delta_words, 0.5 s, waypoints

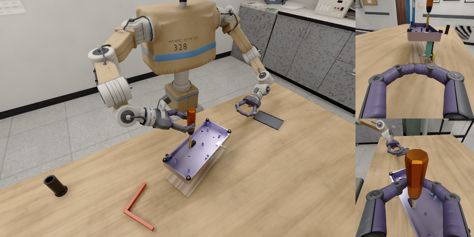R 37 446 469, 85 43 30, 33 1 -94, 22, tips 0 -19 145, 0 19 146. L 318 598 679, -66 13 -74, -75 -7 65, 0, tips 0 6 130, 0 -5 130. Base. Camera 717, -1 68 74, 100 2 0

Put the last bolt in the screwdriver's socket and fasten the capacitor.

R left 1 up 3 tipaway 0 close 15t500527487i500461479 L right 0 tipaway 0t500498499i500503499 B500500500
